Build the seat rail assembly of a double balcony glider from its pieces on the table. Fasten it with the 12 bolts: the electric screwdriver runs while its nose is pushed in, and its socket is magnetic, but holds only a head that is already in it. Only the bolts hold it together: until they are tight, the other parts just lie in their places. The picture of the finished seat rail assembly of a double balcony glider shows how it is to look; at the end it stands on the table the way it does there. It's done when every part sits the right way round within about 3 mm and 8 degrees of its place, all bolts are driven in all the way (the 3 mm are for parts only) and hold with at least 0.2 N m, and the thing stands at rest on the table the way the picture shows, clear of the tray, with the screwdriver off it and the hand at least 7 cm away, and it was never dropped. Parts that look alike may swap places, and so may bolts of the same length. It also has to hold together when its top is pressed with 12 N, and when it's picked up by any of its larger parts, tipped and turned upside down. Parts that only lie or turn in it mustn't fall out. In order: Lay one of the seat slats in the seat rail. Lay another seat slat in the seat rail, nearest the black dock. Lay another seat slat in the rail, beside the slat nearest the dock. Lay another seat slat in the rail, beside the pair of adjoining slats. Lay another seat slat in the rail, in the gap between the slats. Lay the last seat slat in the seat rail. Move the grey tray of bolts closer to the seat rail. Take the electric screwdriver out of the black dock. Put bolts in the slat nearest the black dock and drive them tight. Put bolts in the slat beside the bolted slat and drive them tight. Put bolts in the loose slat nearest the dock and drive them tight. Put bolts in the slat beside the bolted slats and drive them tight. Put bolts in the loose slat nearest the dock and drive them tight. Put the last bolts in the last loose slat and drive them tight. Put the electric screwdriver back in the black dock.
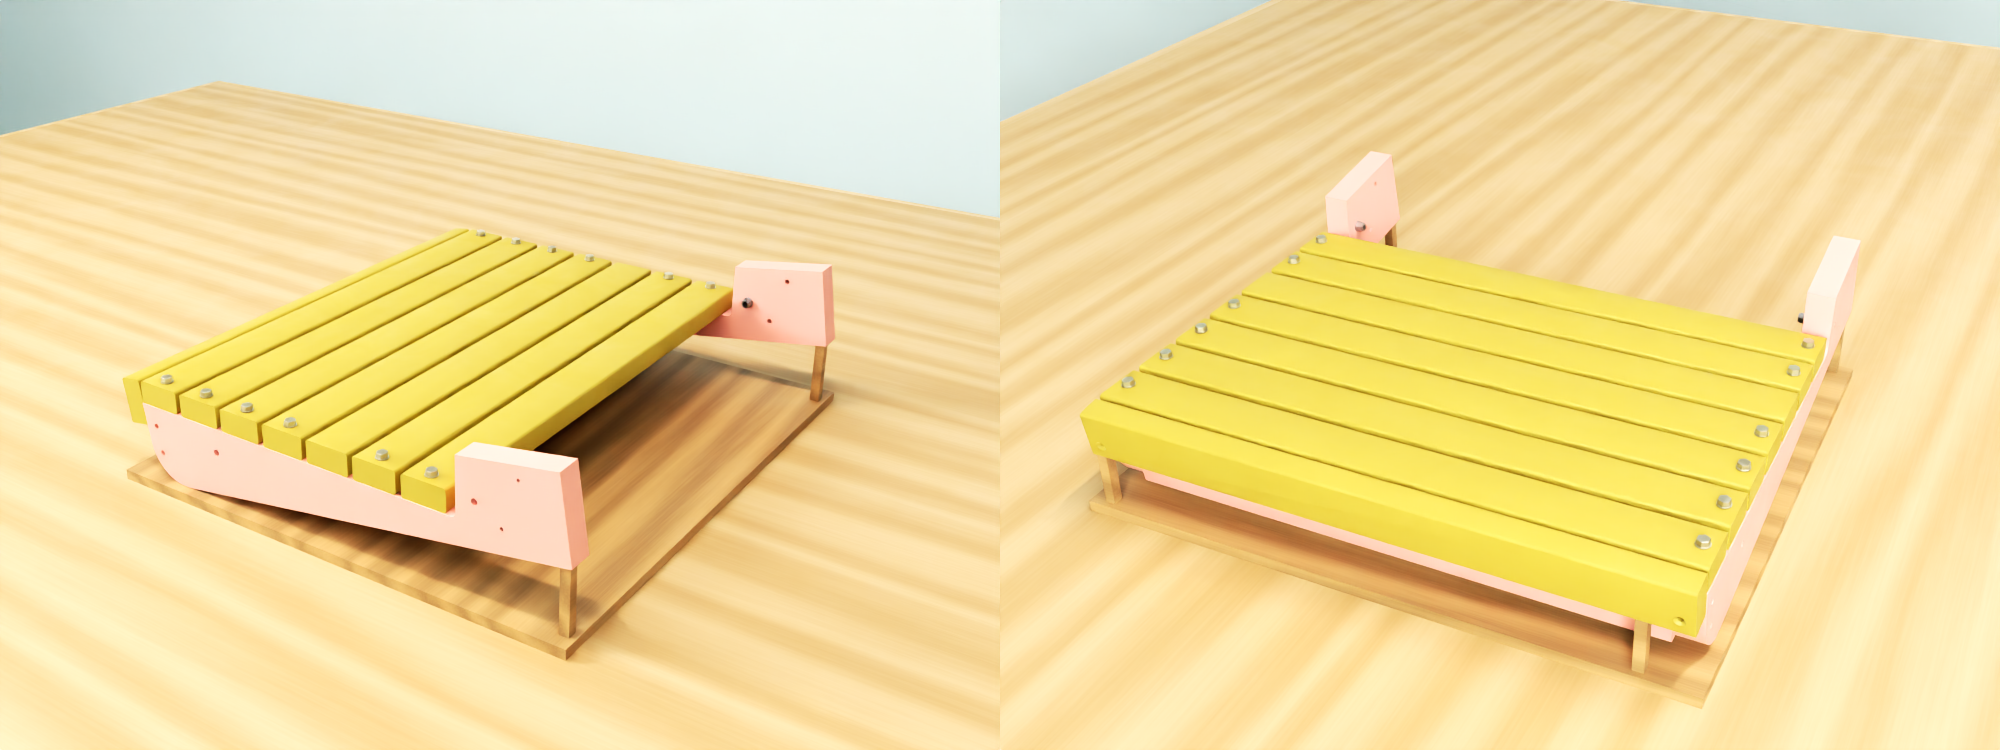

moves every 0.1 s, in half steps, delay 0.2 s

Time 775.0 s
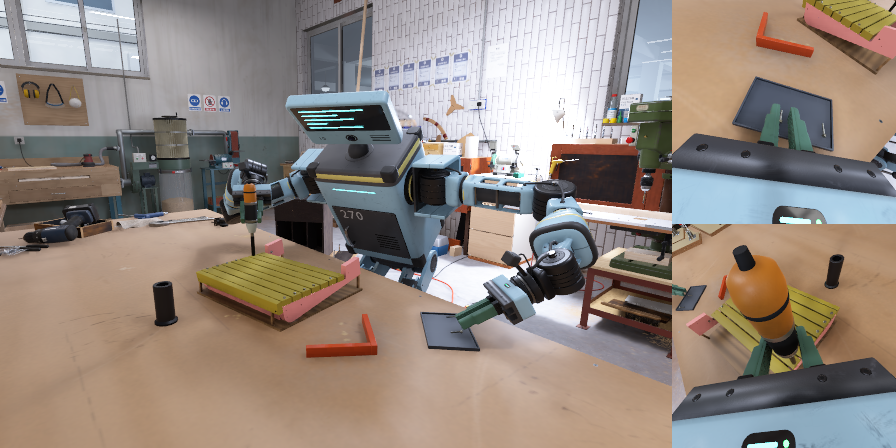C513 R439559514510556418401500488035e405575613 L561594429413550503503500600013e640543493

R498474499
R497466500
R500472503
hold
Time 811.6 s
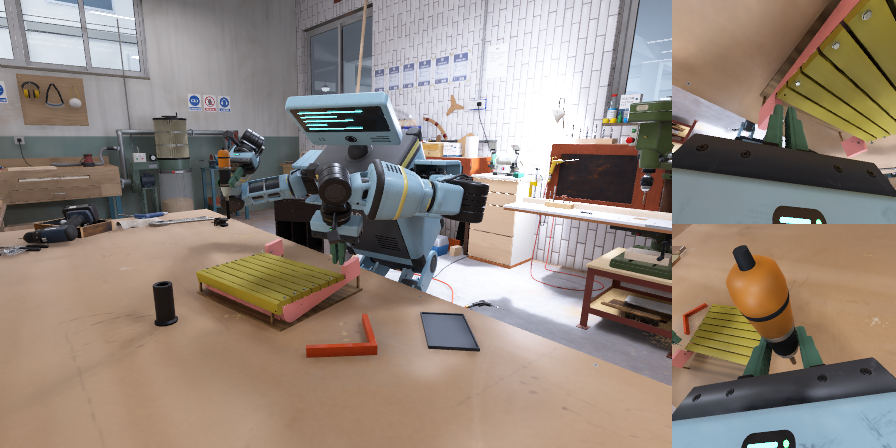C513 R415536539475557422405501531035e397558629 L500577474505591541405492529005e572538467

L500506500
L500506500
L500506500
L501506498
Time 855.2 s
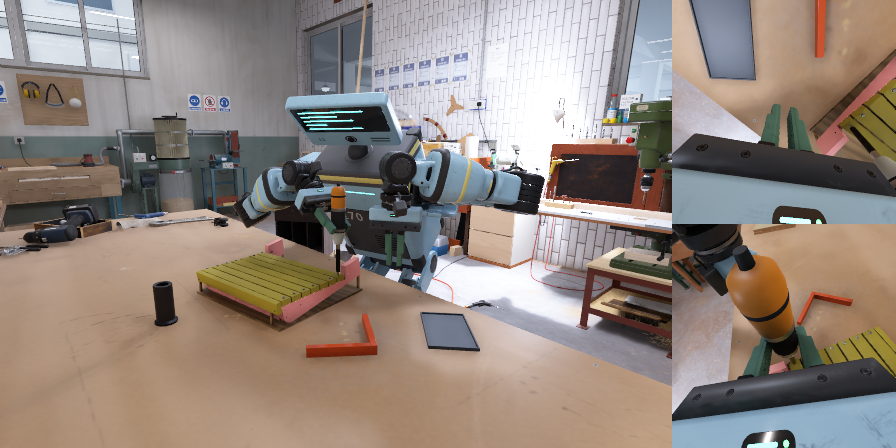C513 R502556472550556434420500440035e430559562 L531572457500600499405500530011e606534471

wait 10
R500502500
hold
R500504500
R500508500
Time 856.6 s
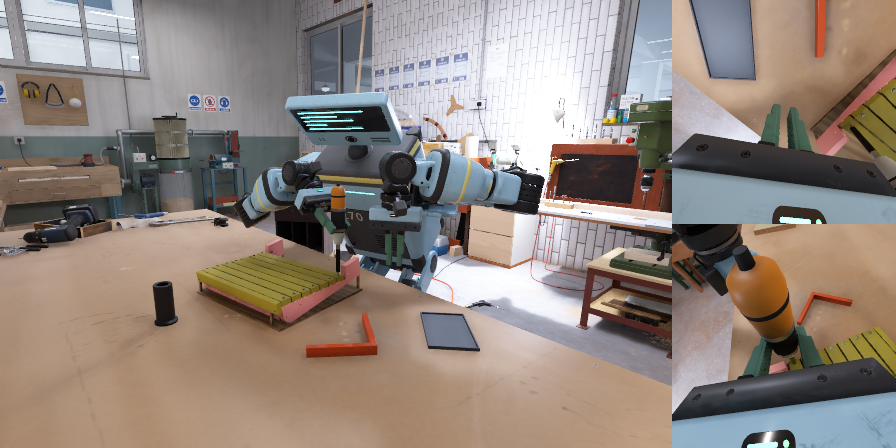C513 R502556472550556434420500440035e430560562 L532572457500600499405500530011e606534471

R498510499
R498510499
hold
hold
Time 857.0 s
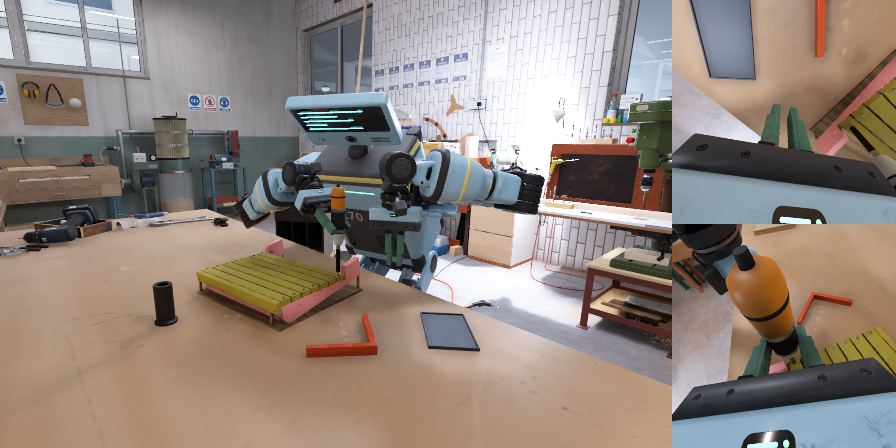C513 R502557472550556434420500440035e430560562 L532572458500600499405500530011e606534471

hold
R498502499
R500498497
hold
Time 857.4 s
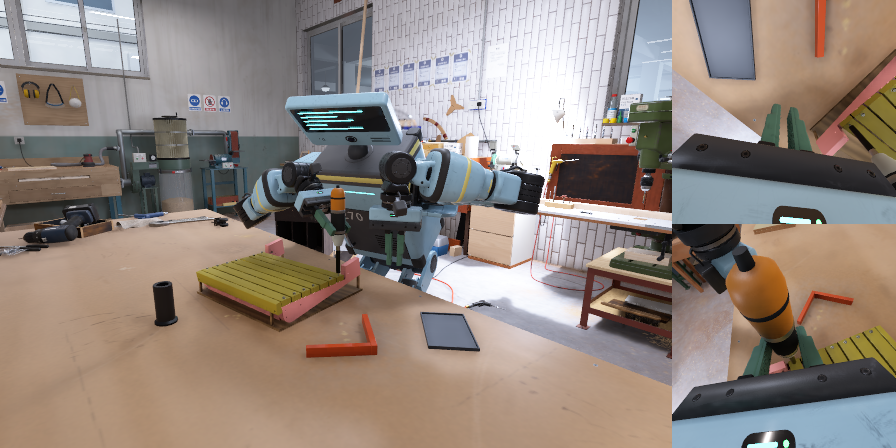C513 R502557472550556434420500440035e430560562 L532572458500600499405500530011e606534471

hold
R500500500
hold
hold
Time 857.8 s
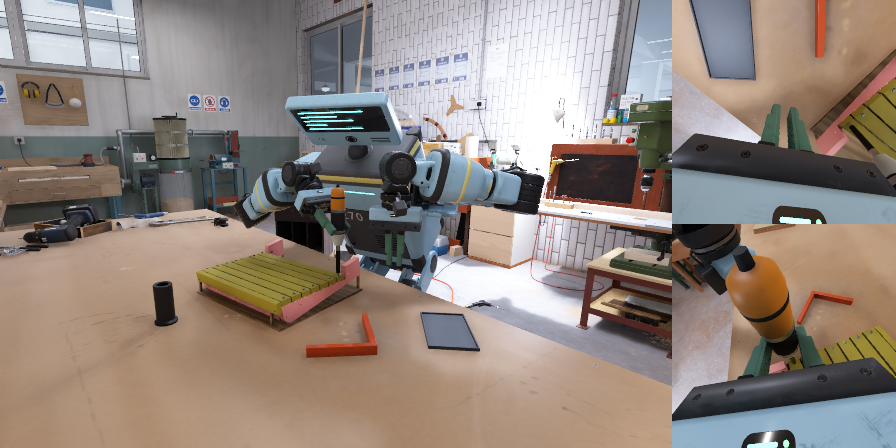C513 R502556472550556434420500440035e431560562 L532572457500600499405500530011e606534471

hold
hold
hold
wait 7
R498500499
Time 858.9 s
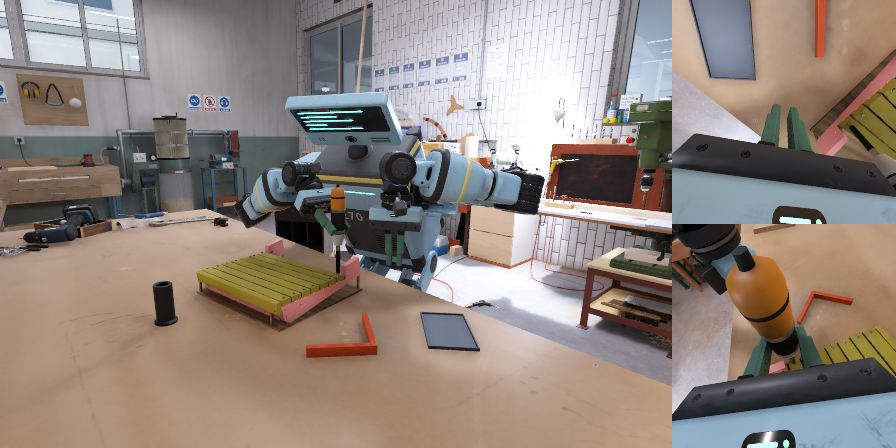C513 R502556472550556434420500440035e431560562 L531572457500600499405500530011e606534471

R497500498
hold
hold
R501500498
R504500498
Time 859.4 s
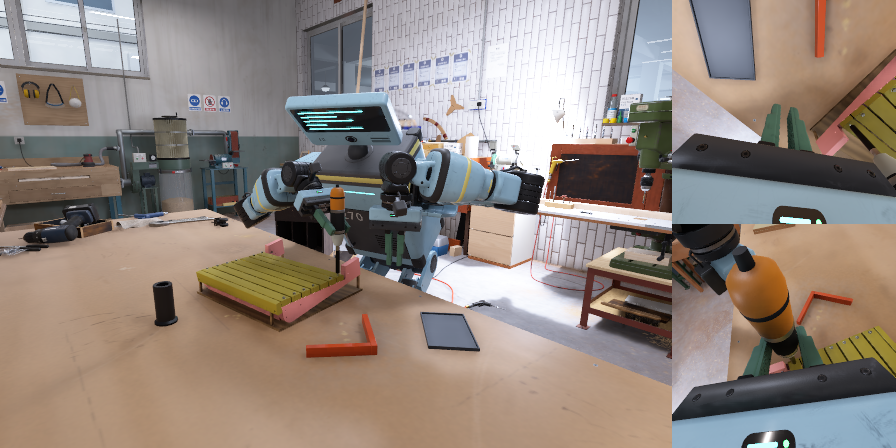C513 R501556472550556434420500440035e431560562 L531572457500600499405500530011e606534471

hold
R503500502
hold
R502500504
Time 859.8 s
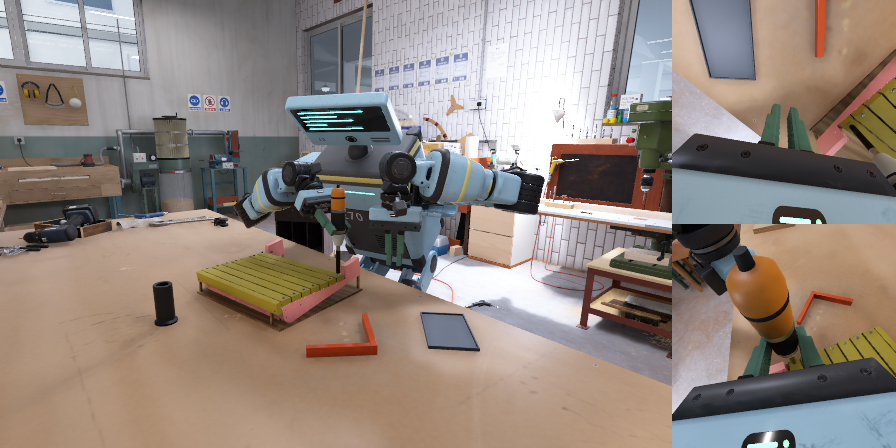C513 R502556471550556434420500440035e431560562 L531572457500600499405500530011e606534471

R499500504
R498500503
R496500502
hold
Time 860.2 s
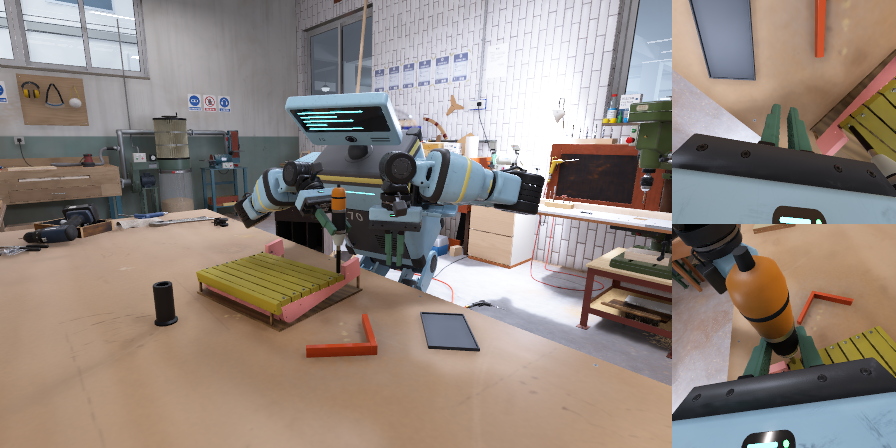C513 R502556472550556434420499440035e430560562 L531572457500600499405500530011e606534471

R496500499
R497500498
R498500496
hold
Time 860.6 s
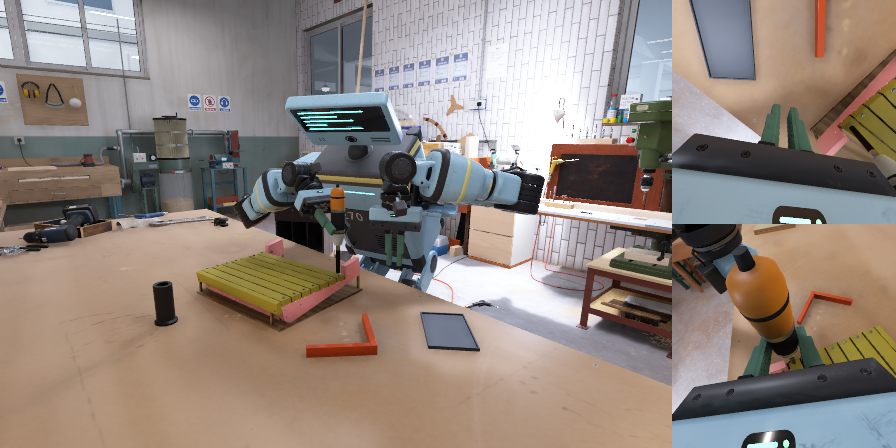C513 R501556472550556434420500440035e430560562 L532572457500600499405500530011e606534471

R502500497
hold
R503500500
R503500502
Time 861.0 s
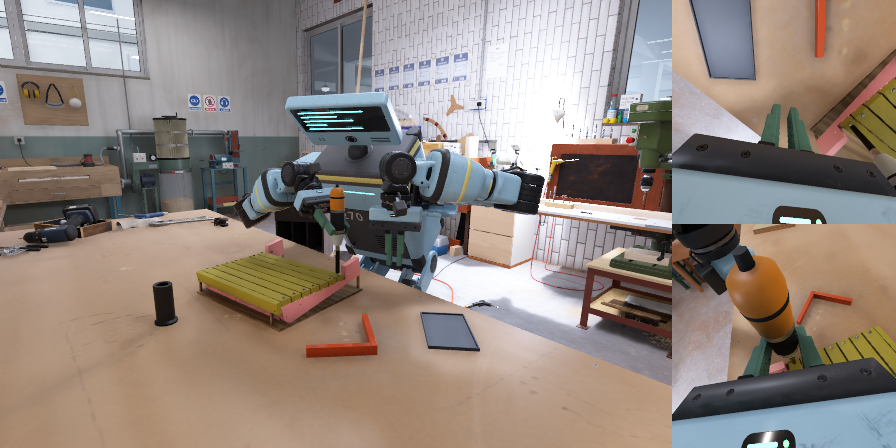C513 R501556472550556434420500440035e431560562 L531572458500600499405500530011e606534471

R502500504
hold
R499500502
R496500502
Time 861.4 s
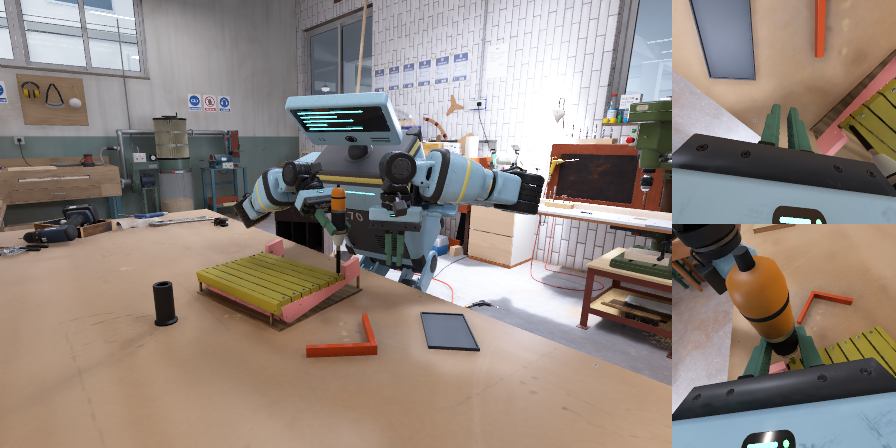C513 R502556472550556434420500440035e431560562 L531572457500600499405500530011e606534471

hold
R497500498
R498500496
R500500497
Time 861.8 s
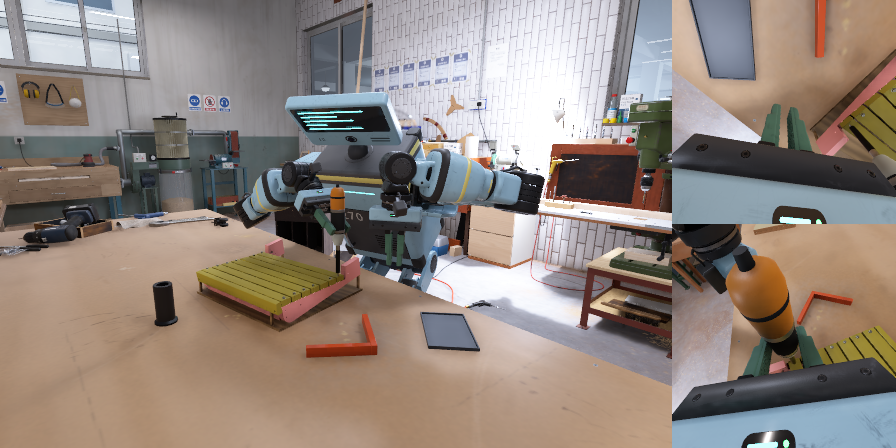C513 R501556472550556434420500440035e430560562 L531572457500600499405500530011e606534471

R503500500
hold
R502500501
hold
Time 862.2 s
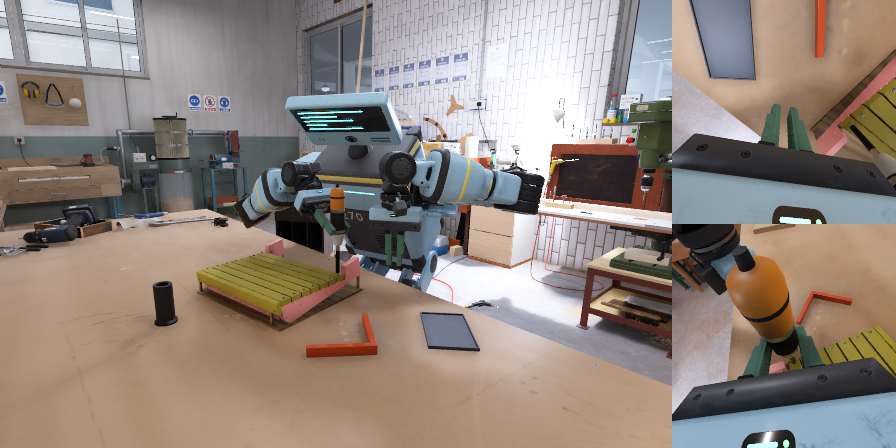C513 R502556472550556434420500440035e431560562 L531572457500600499405500530011e606534471

R499500502
hold
R497500500
hold
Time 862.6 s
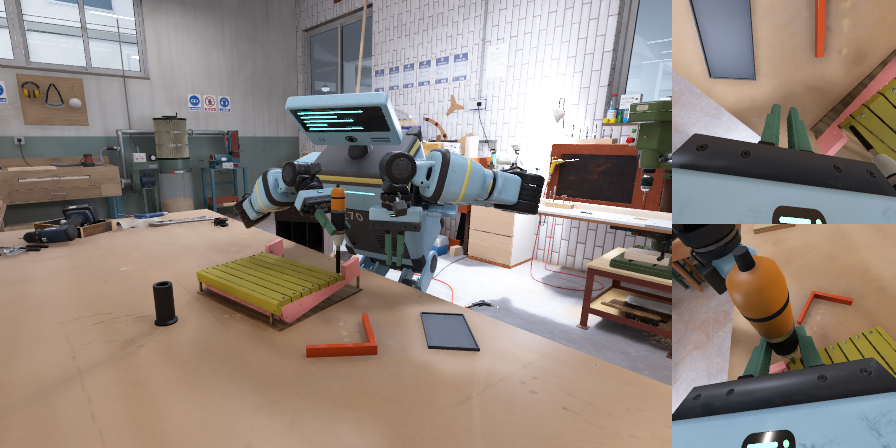C513 R502556472550556434420500440035e430560562 L532572457500600499405500530011e606534471

R498500499
hold
hold
hold
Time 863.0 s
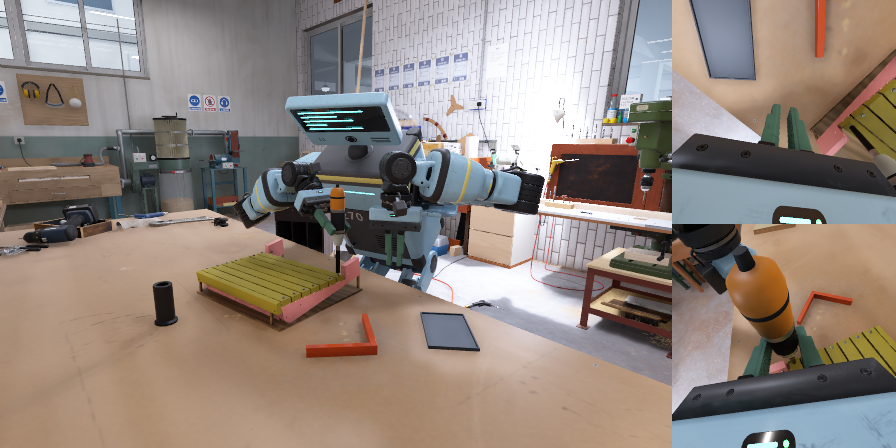C513 R501556472550556434420500440035e430560562 L532572457500600499405500530011e606534471

hold
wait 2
Re511514496
hold
R500504500
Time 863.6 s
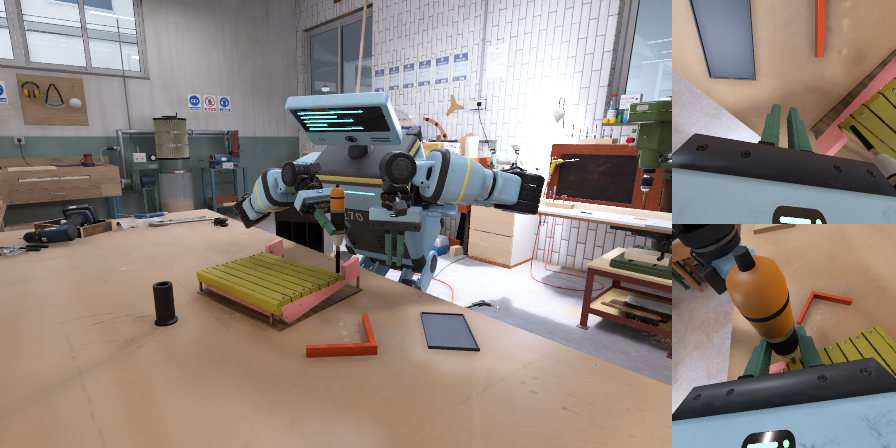C513 R501556472550556434420500440035e431561562 L531572457500600499405500530011e606534471

R500508500
hold
R498508499
hold
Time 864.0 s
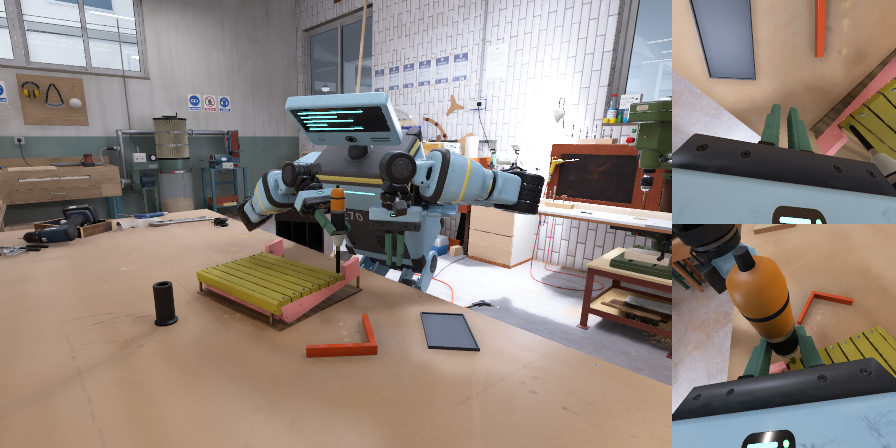C513 R502557472550556434420500440035e432562562 L531572458500600499405500530011e606534471

hold
R498508499
hold
hold
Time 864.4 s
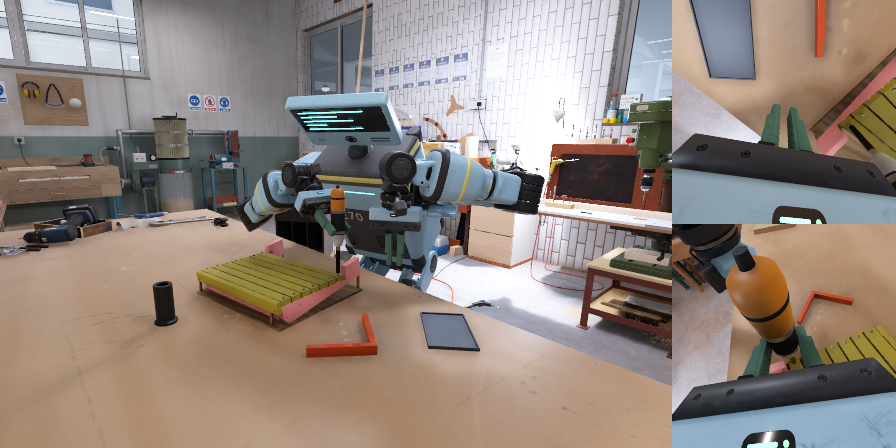C513 R502557472550556434420500440035e432563562 L532572458500600499405500530011e606534471

hold
R498508499
hold
hold
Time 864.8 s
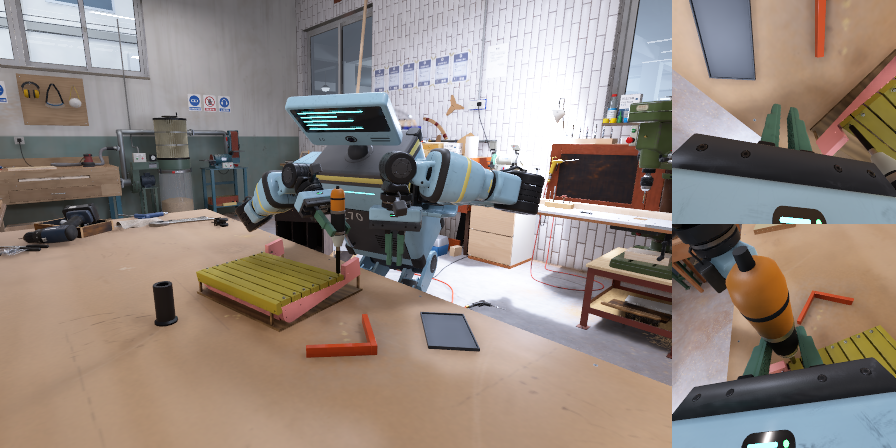C513 R502557472550556434420500440035e432563562 L532572458500600499405500530011e606534471

R500508497
hold
R498508499
R498508499
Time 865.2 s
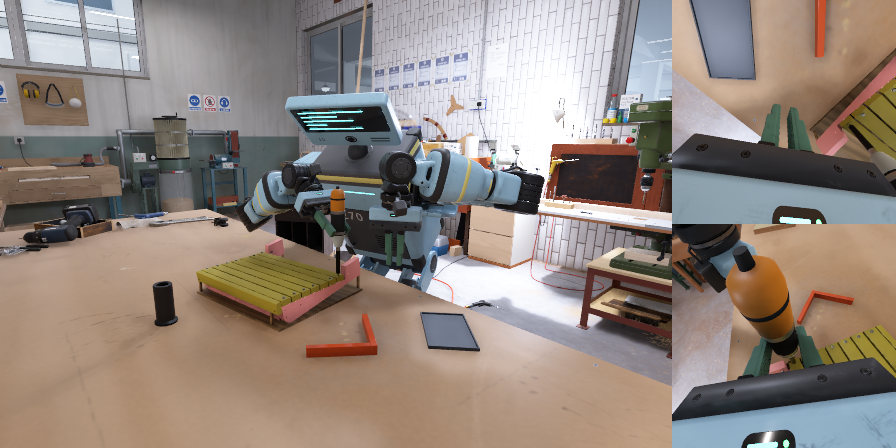C513 R502557472550556434420500440035e432563562 L532572458500600499405500530011e606534471

hold
hold
hold
R498508499
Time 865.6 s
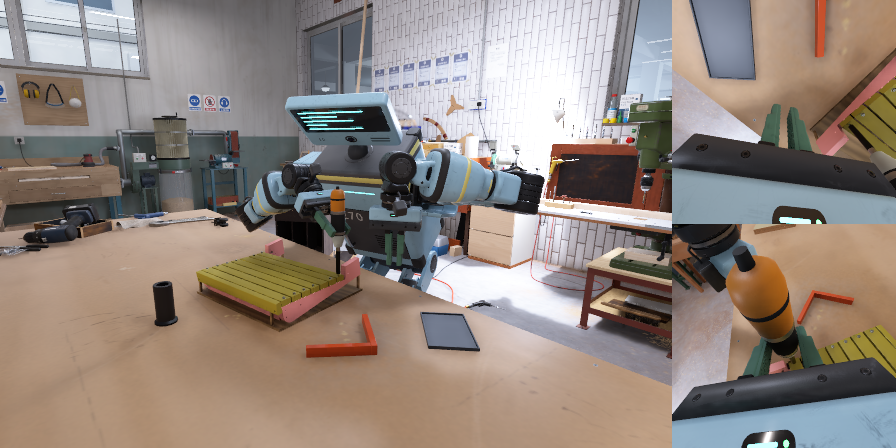C513 R502557472550556434420500440035e432563562 L532572458500600499405500530011e606534471

hold
hold
hold
hold
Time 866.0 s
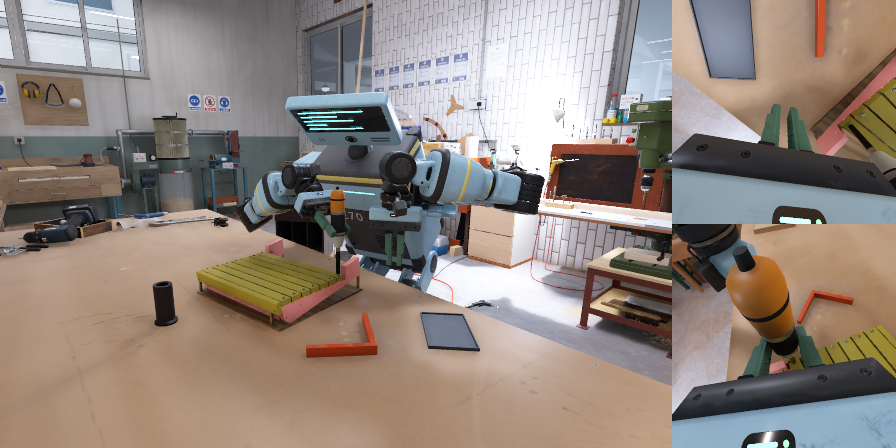C513 R502558472550555434420500440035e432563562 L532572458500600499405500530011e606534471

hold
hold
R500508497
hold
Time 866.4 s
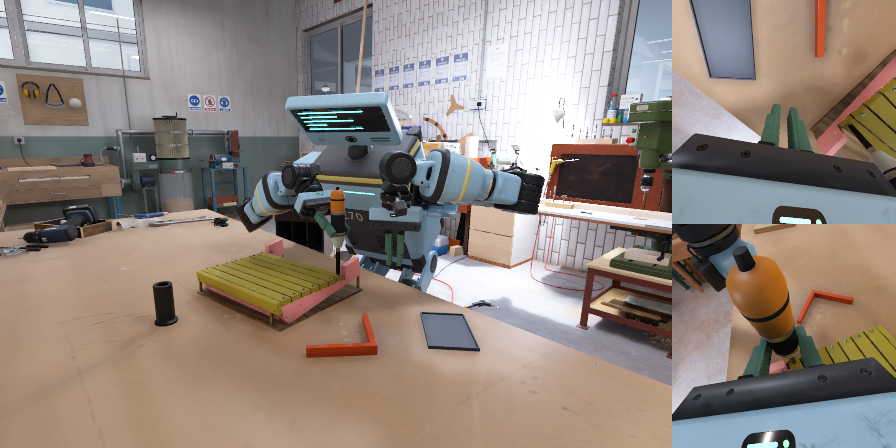C513 R502558472550556434420500440035e432563562 L532572458500600499405500530011e606534471

R498508499
R498510499
hold
hold
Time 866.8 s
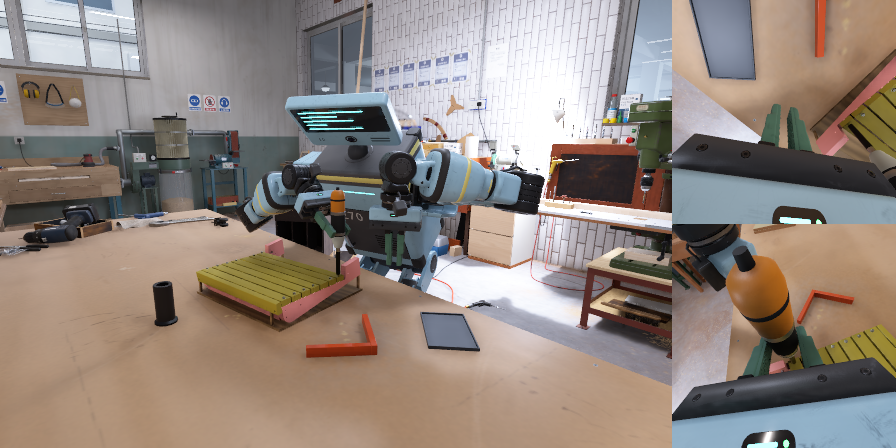C513 R502558472550556434420500440035e432563562 L532572458500600499405500530011e606534471

hold
hold
hold
R498510499
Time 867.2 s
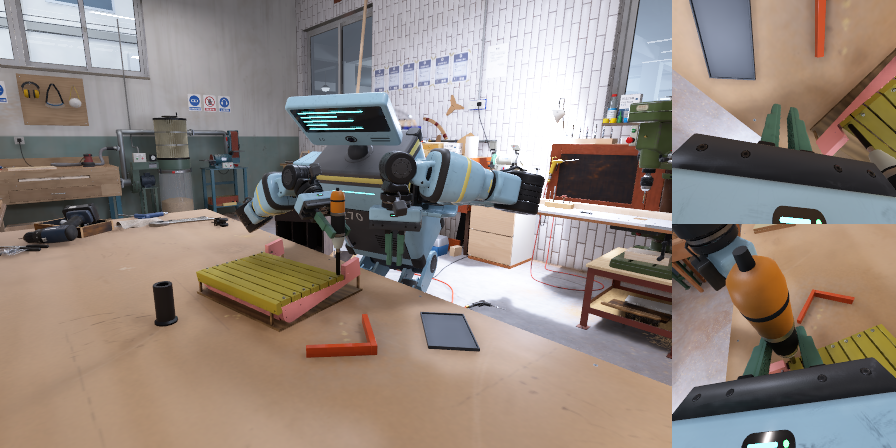C513 R502558472550556434420500440035e432564562 L532572458500600499405500530011e606534471

hold
hold
hold
hold
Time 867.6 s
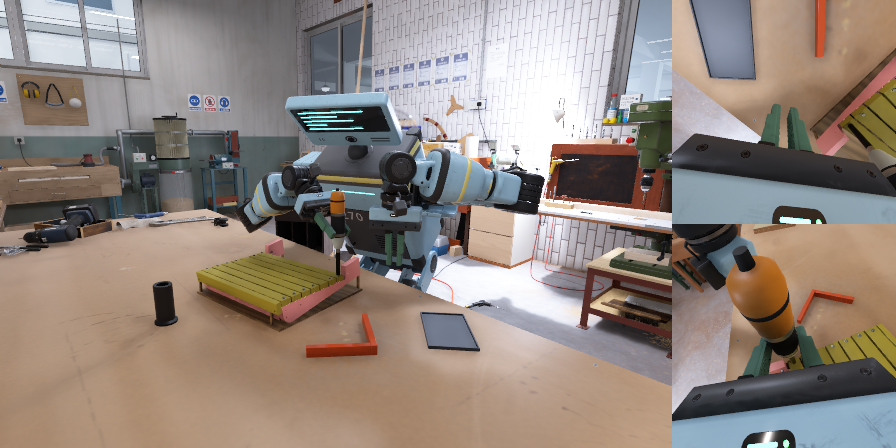C513 R502558472550555434420500440035e432564562 L532572458500600499405500530011e606534471

R500510497
hold
hold
hold
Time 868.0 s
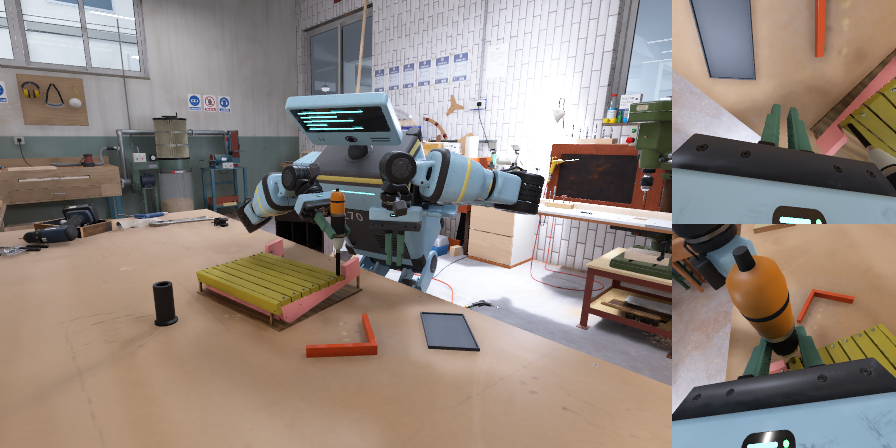C513 R502559472550556434420500440035e432564562 L532572458500600499405500530011e606534471

hold
hold
R498510499
hold
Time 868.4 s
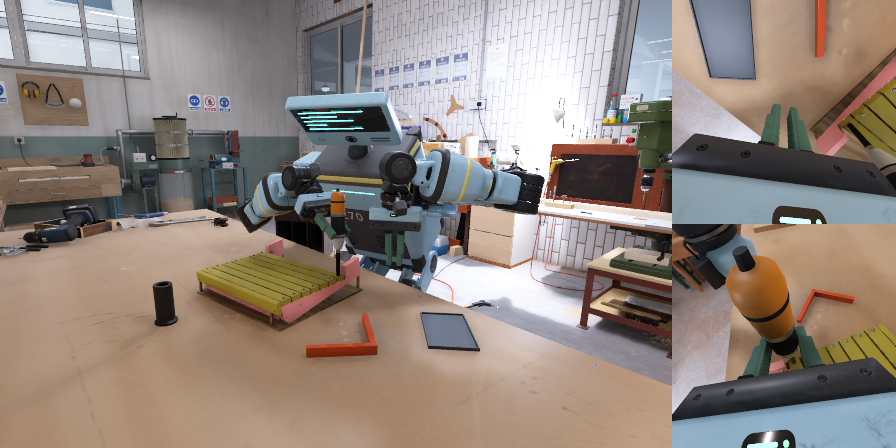C513 R502559472551556434421500439035e432564562 L532572458500600499405500530011e606534471

hold
hold
hold
hold
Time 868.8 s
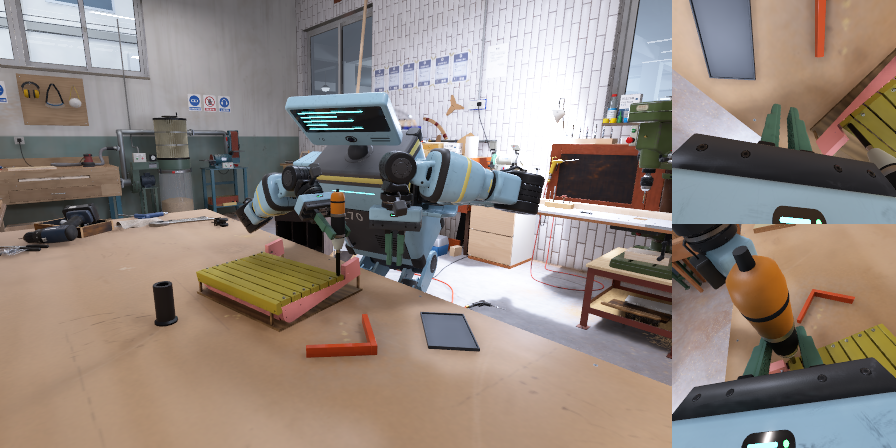C513 R502559472550555434420500440035e432564562 L532572458500600499405500530011e606534471

hold
hold
Re508510499
hold
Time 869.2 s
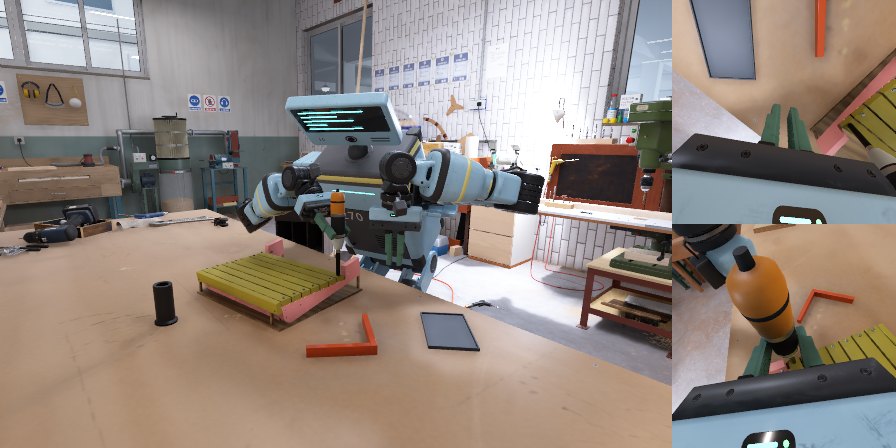C513 R502559472550555434420500440035e432564562 L532572458500600499405500530011e606534471

hold
hold
R500502497
R500488497
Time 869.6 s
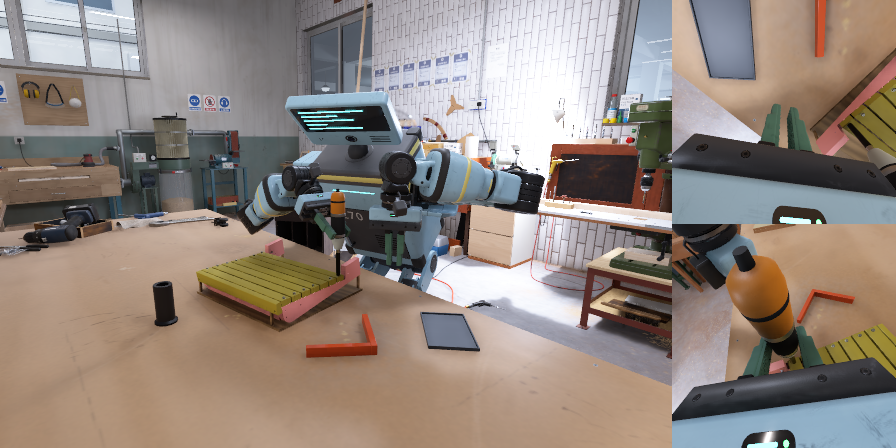C513 R502559472550555434420500440035e432565562 L532572458500600499405500530011e606534471

R497476500502502501500
R492466507500504500500
R478458519497508500500
R459472534500514500500
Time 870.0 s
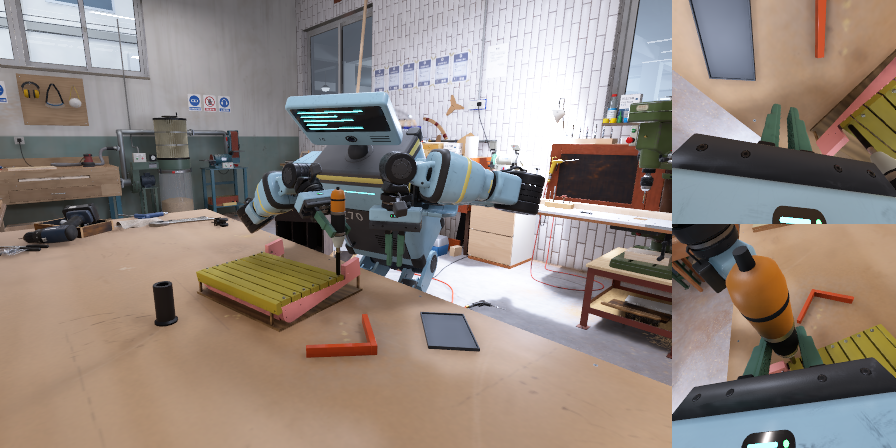C513 R501555472549556433419500441035e432562561 L532572457500600499405500530011e606534471

R439480547500522500500
R426486557500526500500
R421490563500528500500
R420492565500530500500
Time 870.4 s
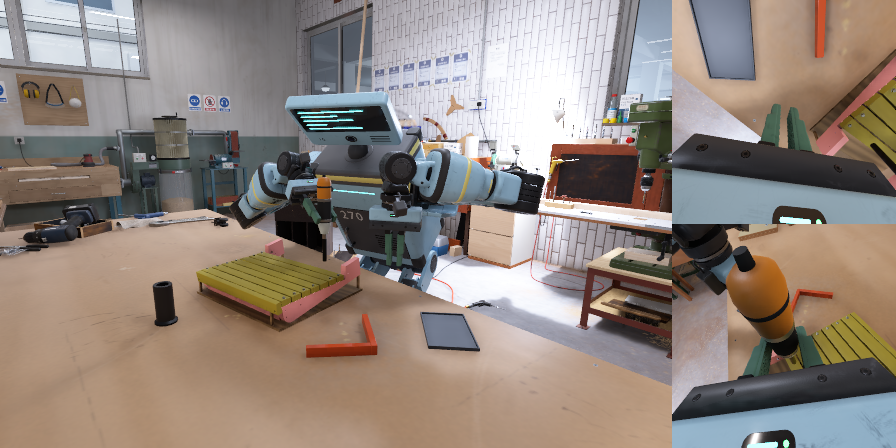C513 R489550482538556427411500454035e423562569 L531572457500600499405500530011e606534471

R420492565500530500500
R420494565500530500500
R417496565500530500500
R419498564500530500500
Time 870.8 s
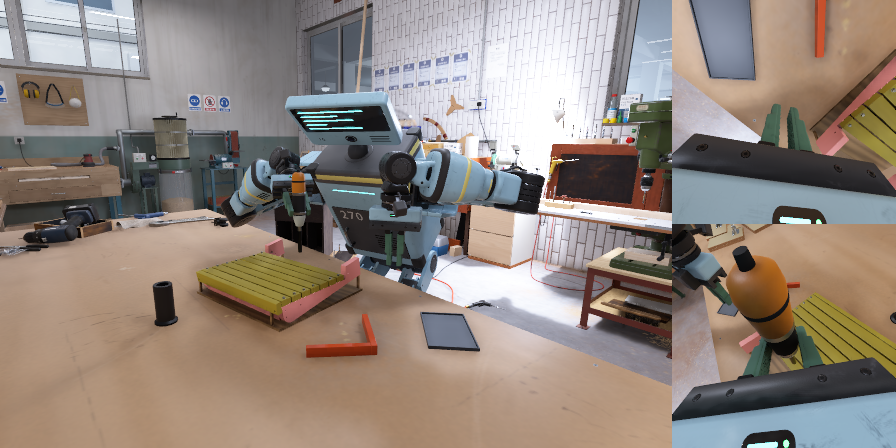C513 R471549496521556420403500475035e413563582 L531572457500600499405500530011e606534471

R420502562500530500500
R420504562500530500500
R424504560500528500500
R432504556500524500500e474494566
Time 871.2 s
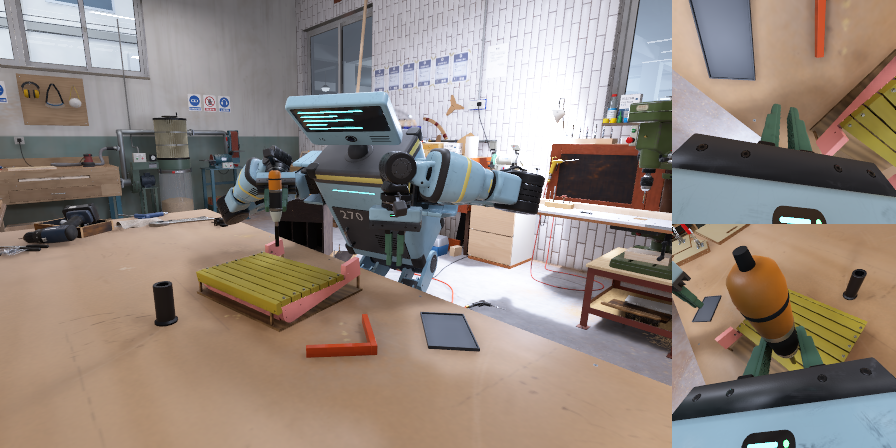C513 R454549509503556417400500497035e405564596 L531572457500600499405500530011e606534471

R447508543502520501500
R465512529502514501500
R481514515
R492512507500502500500
